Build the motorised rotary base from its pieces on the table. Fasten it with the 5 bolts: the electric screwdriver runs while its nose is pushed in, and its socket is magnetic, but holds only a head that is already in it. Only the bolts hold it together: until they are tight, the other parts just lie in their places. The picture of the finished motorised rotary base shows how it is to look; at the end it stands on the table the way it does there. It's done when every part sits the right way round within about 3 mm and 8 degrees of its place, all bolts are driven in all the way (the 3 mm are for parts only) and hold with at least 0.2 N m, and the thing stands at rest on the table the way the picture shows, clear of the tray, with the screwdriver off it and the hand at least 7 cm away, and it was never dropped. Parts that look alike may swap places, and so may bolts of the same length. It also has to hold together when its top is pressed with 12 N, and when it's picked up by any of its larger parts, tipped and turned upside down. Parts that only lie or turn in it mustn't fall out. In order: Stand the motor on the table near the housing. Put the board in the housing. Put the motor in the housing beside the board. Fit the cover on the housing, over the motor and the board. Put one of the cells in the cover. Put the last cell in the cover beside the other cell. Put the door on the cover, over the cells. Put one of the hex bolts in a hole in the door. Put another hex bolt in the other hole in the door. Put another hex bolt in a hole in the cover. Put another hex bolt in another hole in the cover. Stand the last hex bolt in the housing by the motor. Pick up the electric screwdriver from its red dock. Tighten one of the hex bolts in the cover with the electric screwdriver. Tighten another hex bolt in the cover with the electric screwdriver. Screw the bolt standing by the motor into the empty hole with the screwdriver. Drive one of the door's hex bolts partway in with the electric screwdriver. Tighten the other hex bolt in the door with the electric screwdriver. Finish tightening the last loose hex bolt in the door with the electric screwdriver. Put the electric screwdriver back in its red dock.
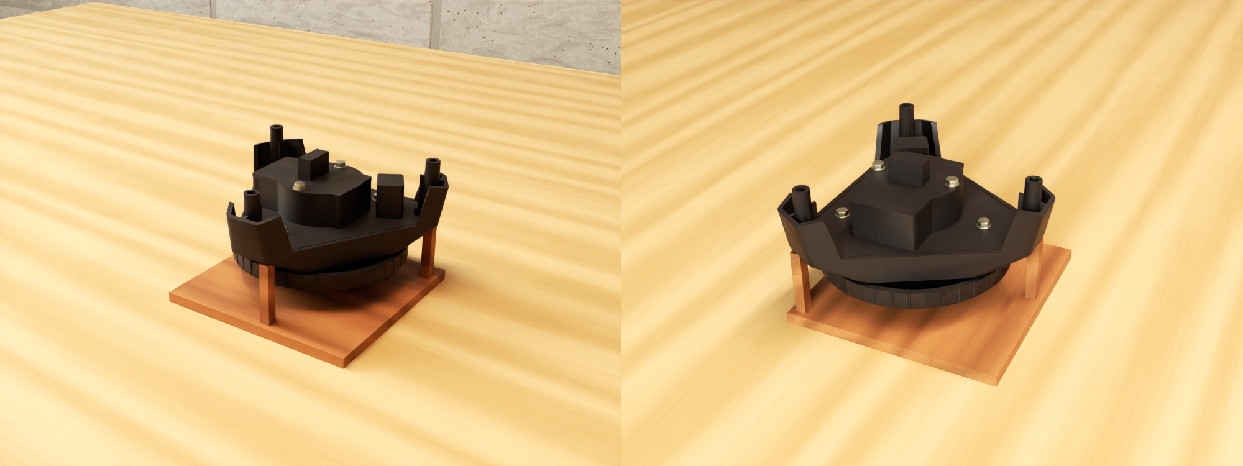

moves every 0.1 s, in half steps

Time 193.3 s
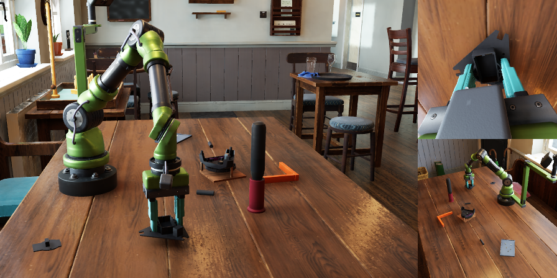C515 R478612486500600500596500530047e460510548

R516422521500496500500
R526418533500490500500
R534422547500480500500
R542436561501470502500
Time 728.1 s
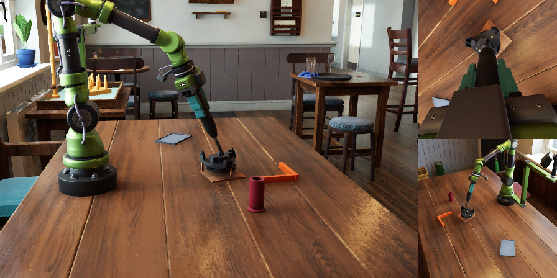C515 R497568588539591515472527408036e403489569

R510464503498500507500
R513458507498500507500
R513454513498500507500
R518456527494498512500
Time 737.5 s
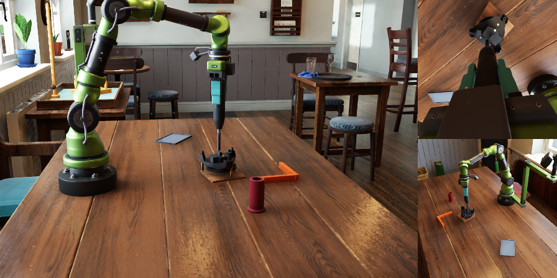C515 R508563603500600500467500406036e436493577

R500504500
R500504500
R500504500
hold
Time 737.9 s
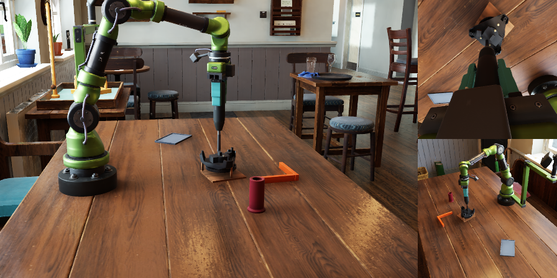C515 R508564603500600500467500406036e436493577

R500502500
R500504500
hold
hold
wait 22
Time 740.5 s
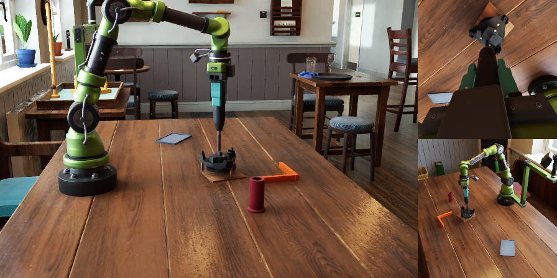C515 R508564603500600500467500406036e436493577

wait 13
R500504500
R500508500
R500508500
R500508500
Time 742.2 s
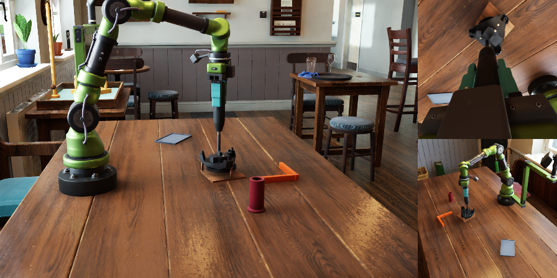C515 R508565603500600500467500406036e437493577

R500508500
R500508500
R500506500
hold
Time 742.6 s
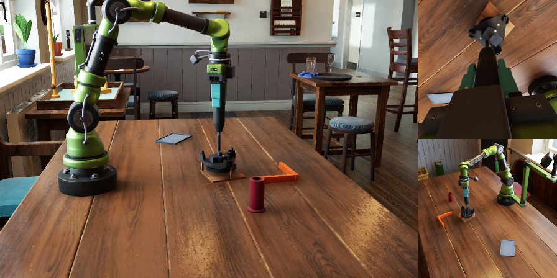C515 R508565603500600500467500406036e437493577

hold
R500506500
hold
hold
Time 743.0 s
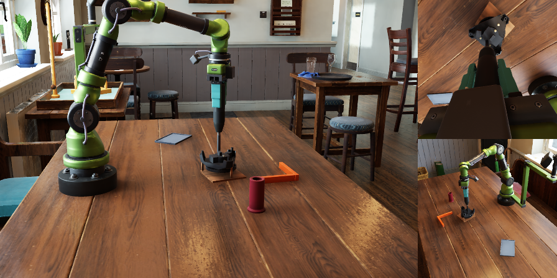C515 R508566603500600500467500406036e437493577

R500508500
hold
R500508500
hold
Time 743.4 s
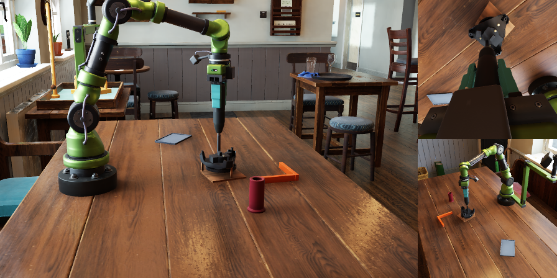C515 R508566603500600500467500406036e437493577

hold
hold
hold
R500508500
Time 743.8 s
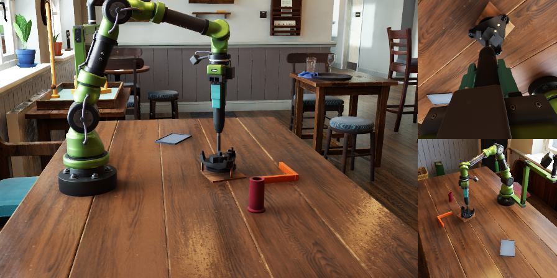C515 R508566603500600500467500406036e437493577

R500510500
hold
R500510500
hold
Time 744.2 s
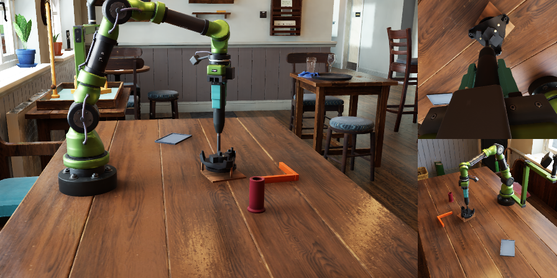C515 R508566603500600500467500406036e437493578

hold
R500512500
hold
hold
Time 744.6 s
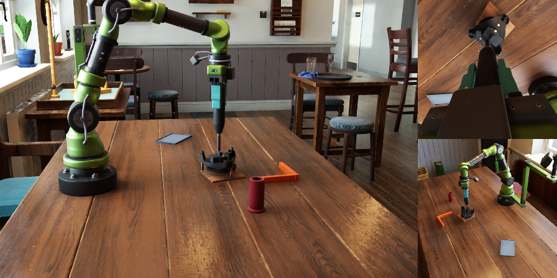C515 R508566603500600500467500406036e437493578

R500510500
hold
hold
R500510500
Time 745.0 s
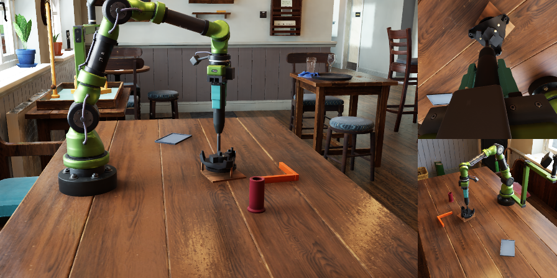C515 R508566603500600500467500406036e437494578

hold
R500512500
hold
hold
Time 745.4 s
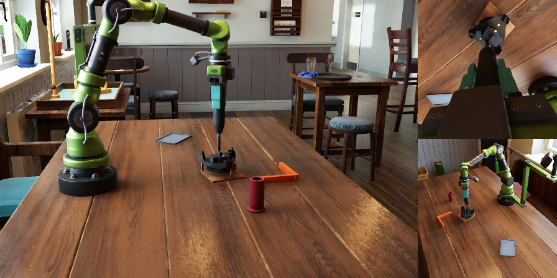C515 R508567603500600500468500405036e437494578

hold
R502510499
hold
hold
hold
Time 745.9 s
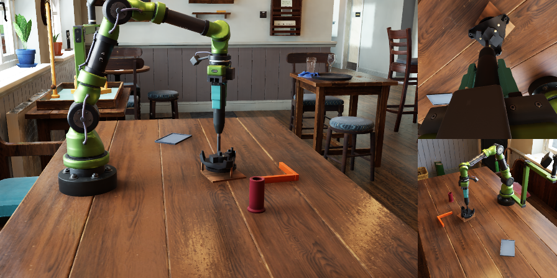C515 R508567603500600500467500406036e437494578

hold
hold
hold
hold
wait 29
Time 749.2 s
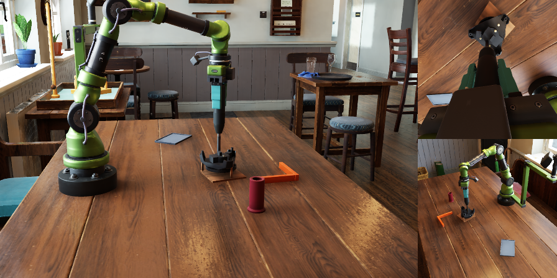C515 R508567603500600500467500406036e437494578

hold
hold
R499510498499500498500
R496510498500500497500
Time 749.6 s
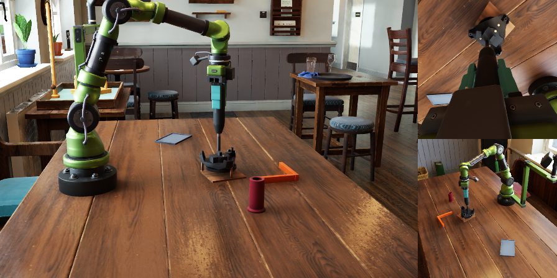C515 R508567603500600500467500406036e437493578

R493508498501500494500
R489506496501500492500
R486504495503500490500
R486504495503500490500
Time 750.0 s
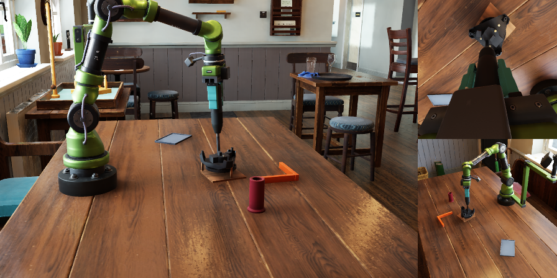C515 R506566602507600502467504406036e432492576

R486506495503500490500
R485506494504500489500
R485506494504500489500
R485506494504500489500
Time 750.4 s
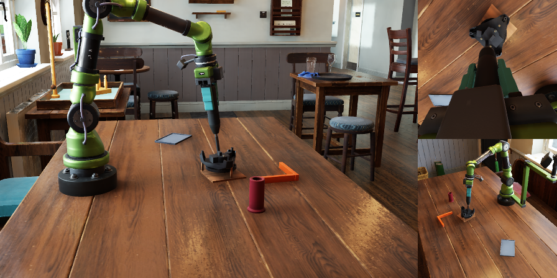C515 R503567601515599505468510406036e424490574

R487506493503500490500
R488506494503500490500
R487506493503500490500
R485506494504500489500
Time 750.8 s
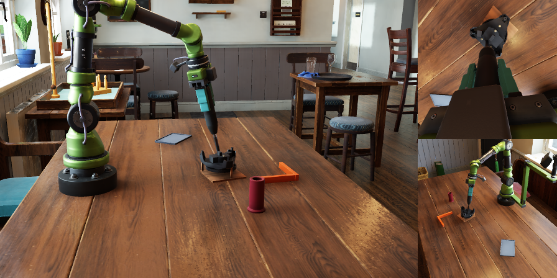C515 R500567600523597509469516406036e417489572

R485508494504500489500
R485508494503500490500
R487508493503500490500
R487508493503500490500
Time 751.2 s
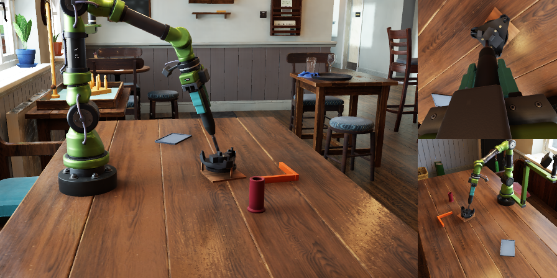C515 R497568598531594512471521407036e409489571

R488508494503502490500
R486510495503502490500
R486508495503502490500
R490502497502502493500
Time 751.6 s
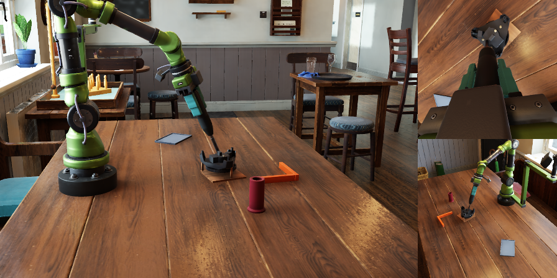C515 R494569597539591515472527408036e402489569

R496492498
R503480500500500503500
R511470501498500507500
R520468503495500509500
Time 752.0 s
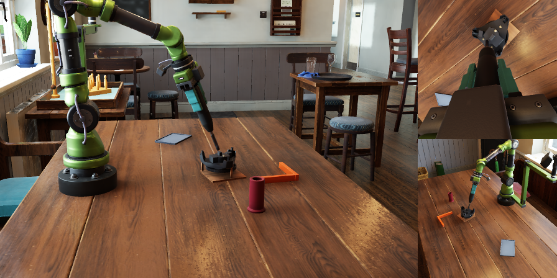C515 R495565597535593513471524407036e403489569

R530470502494498515500
R546470500491498524500
R560468497487500533500
R565468496484500535500
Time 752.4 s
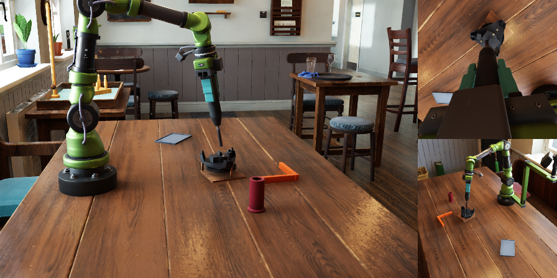C515 R505559597514599505468509406036e420489573

R559474495487500533500
R542478498493502520500
R522484499498502507500
R508490501
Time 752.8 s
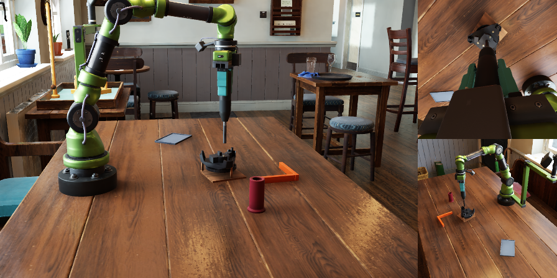C515 R513555597500600500467500406036e438494577

R503496500500500500500
hold
hold
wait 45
R499498498
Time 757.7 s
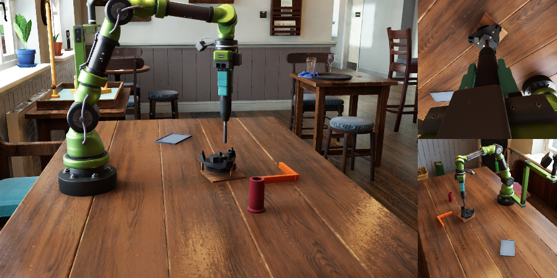C515 R513555597500600500467500406036e438494577

R497510492
R497526487
R497534487
R495536491
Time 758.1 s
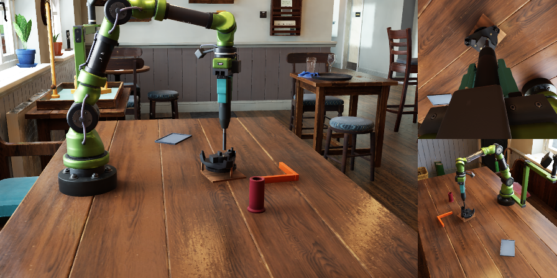C515 R512561594500600500467500406036e438494576

R496526495
R499514498
R500506500
R500504500
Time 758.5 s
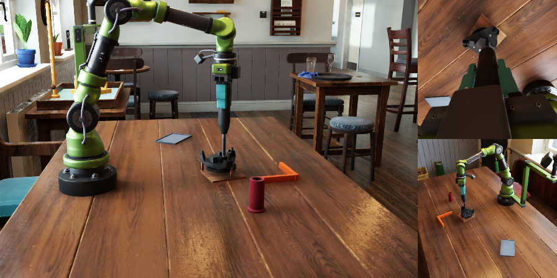C515 R512564594500600500467500406036e438494576

hold
hold
hold
hold
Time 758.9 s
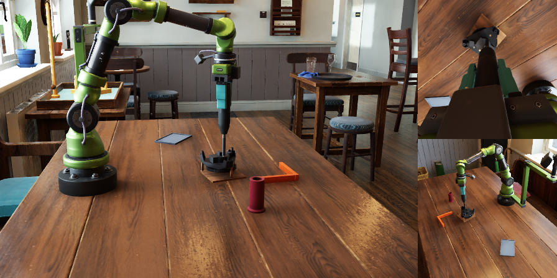C515 R512565594500600500467500406036e438494576

hold
R498504501
R498508501
R500508500
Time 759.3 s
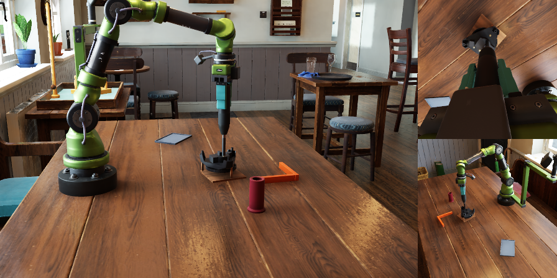C515 R512565594500600499467500406036e438494576

R500508500
R500508500
R500506500
R500508500
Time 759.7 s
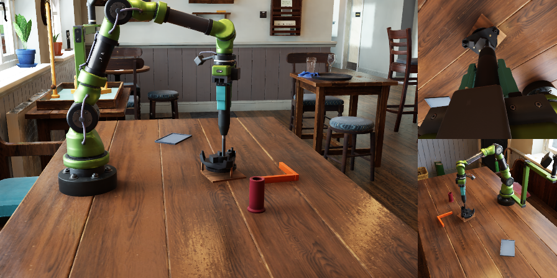C515 R512566594500600500467500406036e438494576

hold
R500508500
R500508500
R500508500
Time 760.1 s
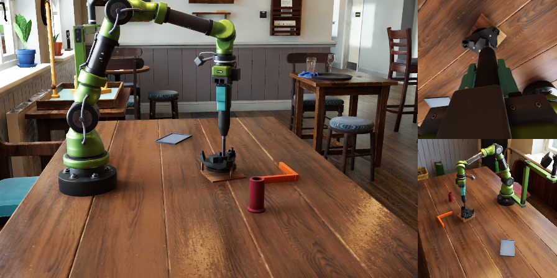C515 R512566594500600500467500406036e438494576

R500508500
R500510500
hold
hold
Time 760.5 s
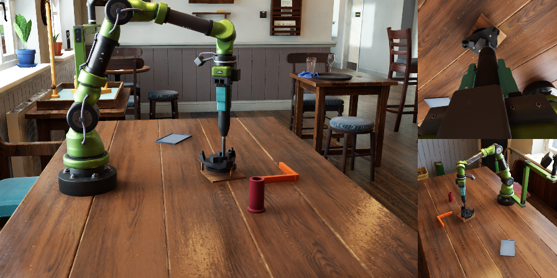C515 R512566594500600500467500406036e438494576

hold
hold
R500510500
hold
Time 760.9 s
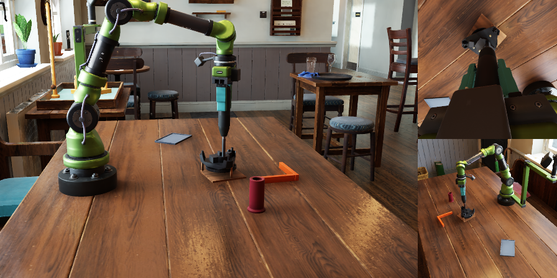C515 R512566594500600500467500406036e438494576

hold
hold
hold
hold
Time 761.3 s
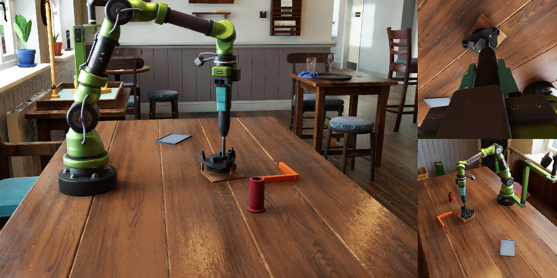C515 R512566594500600500467500406036e438494576

hold
hold
hold
hold
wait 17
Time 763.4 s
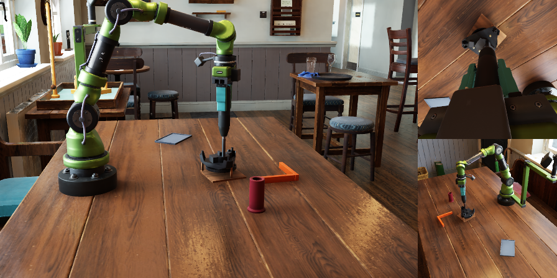C515 R512566594500600500467500406036e438494576

hold
hold
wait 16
R497508500
R493506498502500496500
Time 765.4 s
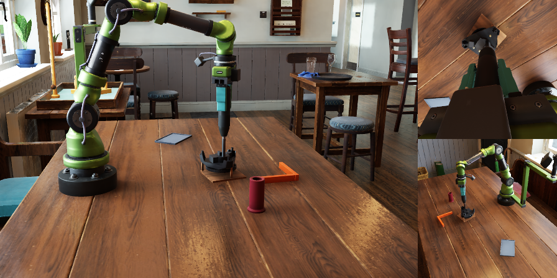C515 R512566594500600500467500406036e438494576

R489504496502500493500
R488502497503500490500
R486504495503500490500
R485504494504500489500
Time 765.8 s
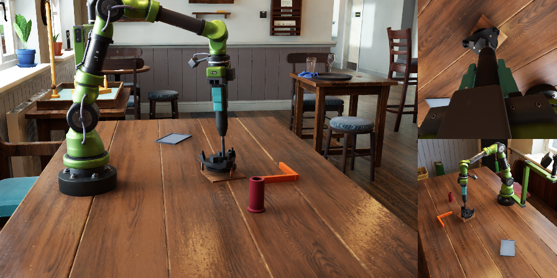C515 R509566593507600502467504406036e432492575

R485504494504500489500
R486504495503500490500
R486506495503500490500
R485506494505498491500
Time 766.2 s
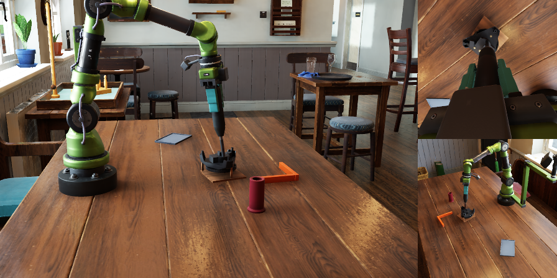C515 R506567592515599505468509406036e424490573

R485506494505498491500
R485506494503500490500
R486506495503500490500
R488508494504500492500
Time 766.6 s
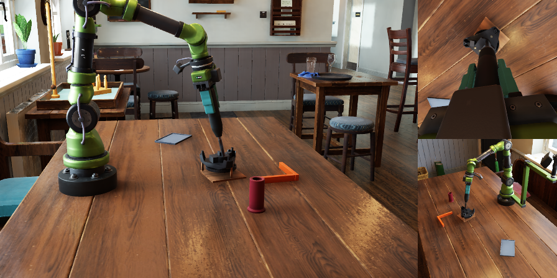C515 R503567591523597508469515406036e417489572

R487508493504500492500
R485508494503500490500
R485508494503502490500
R485508494503502490500
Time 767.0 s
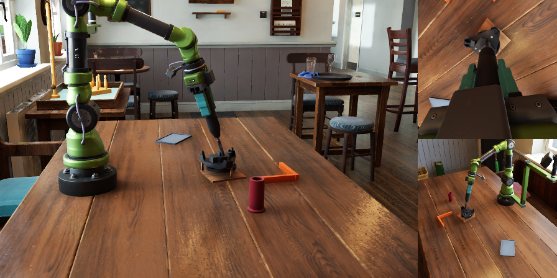C515 R500568589531594511471521407036e410489571

R488508494503500490500
R488508494504500492500
R488504494504502492500
R489502496502502493500
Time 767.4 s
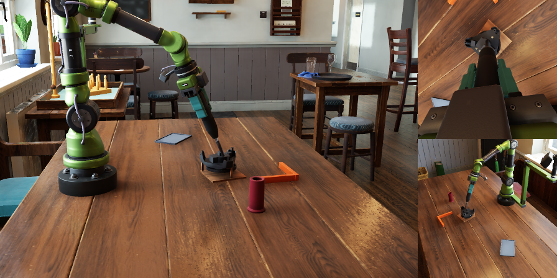C515 R497569588538591514472526408036e404489570

R496492498
R503480500498500504500
R510466503496500505500
R511460501496500505500
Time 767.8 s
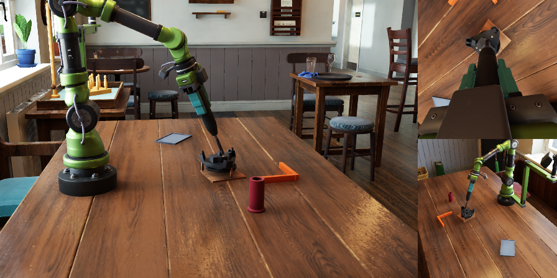C515 R498565588536592513471525408036e404489570

R514456489498502504500
R519454473500508503500
R529460450498518507500
R540468427497528512500
